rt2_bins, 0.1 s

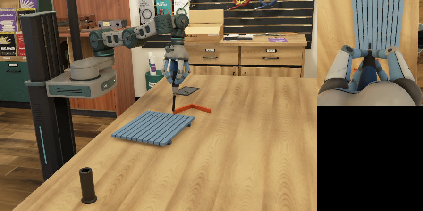R 553 -76 951, -4 -24 -97, -57 80 -18, 24, tips 0 -22 155, 20 0 155, 0 21 155, -21 0 155. Base. Camera 994 -1666 1400, -30 90 -32, 95 30 -5

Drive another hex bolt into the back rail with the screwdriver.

0 128 127 127 128 128 128 240 128 128 128 128 128 128 128 128 128 128 128 128 128 128 128
